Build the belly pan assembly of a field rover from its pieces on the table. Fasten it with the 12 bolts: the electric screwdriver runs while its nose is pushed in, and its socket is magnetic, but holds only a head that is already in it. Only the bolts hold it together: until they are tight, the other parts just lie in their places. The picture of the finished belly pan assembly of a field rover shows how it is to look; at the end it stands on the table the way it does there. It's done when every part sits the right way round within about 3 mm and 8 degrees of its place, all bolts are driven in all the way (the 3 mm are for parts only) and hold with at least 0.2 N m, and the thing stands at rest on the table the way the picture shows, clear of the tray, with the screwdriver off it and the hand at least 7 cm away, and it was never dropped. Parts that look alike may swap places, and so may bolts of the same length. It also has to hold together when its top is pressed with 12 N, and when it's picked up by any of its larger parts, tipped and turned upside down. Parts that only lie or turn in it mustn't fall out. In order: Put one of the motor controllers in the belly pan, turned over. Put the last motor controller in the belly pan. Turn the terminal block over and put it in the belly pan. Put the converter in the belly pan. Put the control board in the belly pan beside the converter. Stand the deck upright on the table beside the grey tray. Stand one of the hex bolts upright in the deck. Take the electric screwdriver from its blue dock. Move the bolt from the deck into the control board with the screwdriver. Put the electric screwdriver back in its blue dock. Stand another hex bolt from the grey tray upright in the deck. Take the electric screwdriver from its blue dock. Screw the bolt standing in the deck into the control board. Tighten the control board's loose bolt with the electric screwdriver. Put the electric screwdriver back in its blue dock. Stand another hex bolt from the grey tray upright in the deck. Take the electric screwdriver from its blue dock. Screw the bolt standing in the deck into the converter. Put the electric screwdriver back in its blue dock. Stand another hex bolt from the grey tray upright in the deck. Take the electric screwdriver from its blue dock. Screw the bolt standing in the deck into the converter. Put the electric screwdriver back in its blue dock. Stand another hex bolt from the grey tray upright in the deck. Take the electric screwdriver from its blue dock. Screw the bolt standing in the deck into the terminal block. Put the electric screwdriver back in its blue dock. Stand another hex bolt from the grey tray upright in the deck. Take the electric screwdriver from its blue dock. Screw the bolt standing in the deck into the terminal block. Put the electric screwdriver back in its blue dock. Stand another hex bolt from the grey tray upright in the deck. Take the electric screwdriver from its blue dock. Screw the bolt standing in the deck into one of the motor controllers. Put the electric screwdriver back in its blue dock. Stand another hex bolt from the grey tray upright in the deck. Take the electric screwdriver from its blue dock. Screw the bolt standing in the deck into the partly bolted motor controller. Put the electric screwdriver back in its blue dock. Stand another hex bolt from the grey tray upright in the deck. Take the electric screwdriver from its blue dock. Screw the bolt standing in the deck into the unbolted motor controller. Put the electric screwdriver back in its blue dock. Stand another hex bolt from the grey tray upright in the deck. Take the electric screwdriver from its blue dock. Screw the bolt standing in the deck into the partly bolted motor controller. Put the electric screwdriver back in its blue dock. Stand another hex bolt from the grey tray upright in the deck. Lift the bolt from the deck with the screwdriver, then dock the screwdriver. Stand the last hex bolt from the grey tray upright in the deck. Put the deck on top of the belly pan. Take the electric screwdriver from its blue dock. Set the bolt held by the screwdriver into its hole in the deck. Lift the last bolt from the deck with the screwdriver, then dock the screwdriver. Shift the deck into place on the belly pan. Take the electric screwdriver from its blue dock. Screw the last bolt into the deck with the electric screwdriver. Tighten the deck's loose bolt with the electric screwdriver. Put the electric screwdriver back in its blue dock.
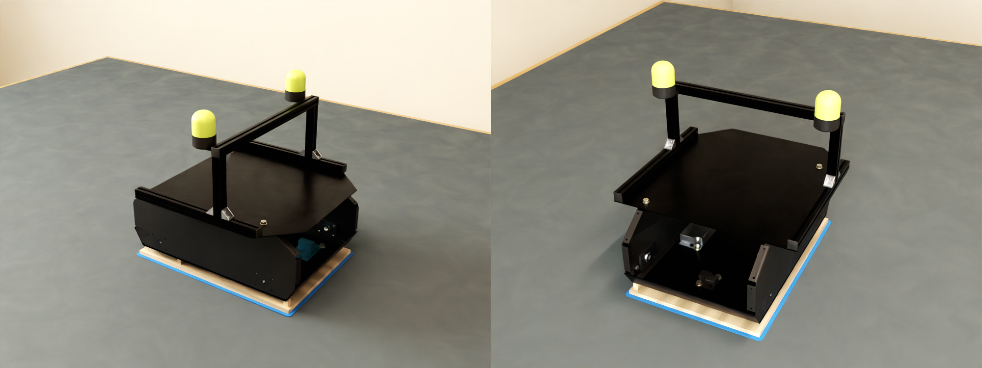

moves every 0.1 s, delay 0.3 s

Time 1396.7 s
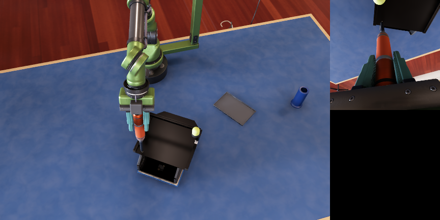C555 R480705376499596472600500499034e481643470

R520471510
R529470514
R534470517
R537471517
R538475517
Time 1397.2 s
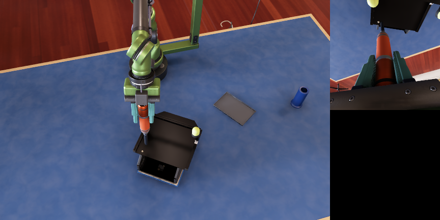C555 R484697378499596472600500499034e482642473

R539482518
R540490519500499499500
R539500519500496499500
R533511519500491500500
R520523519500482500500
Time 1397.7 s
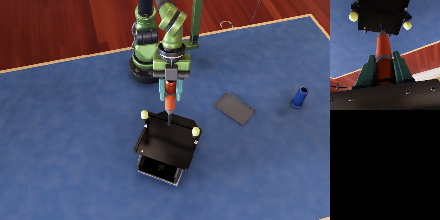C555 R506681388499596472600501499034e485641478

R508531518500477500500
R500534514501477500500
R498530510501481500500
R498521506500489500500
R499511503500496500500
